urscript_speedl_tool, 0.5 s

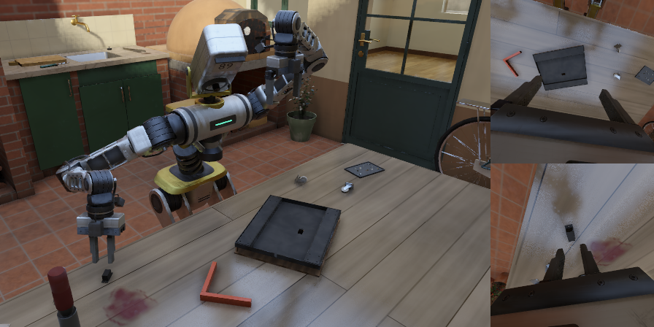R -375 678 831, -1 97 -25, 100 0 -3, 31. L 117 317 1135, 0 100 0, 72 0 69, 110. Base. Camera 748, 0 43 90, 100 -1 0

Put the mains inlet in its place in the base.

speedl(in_tool([0.003, 0.000, 0.014, 0.00, 0.00, 0.00]), a=5) # right
rq_move(184) # right
speedl(in_tool([0.000, 0.000, 0.000, 0.00, 0.00, 0.00]), a=5) # left
rq_move(0) # left
set_base([0.000, 0.000, 0.000])
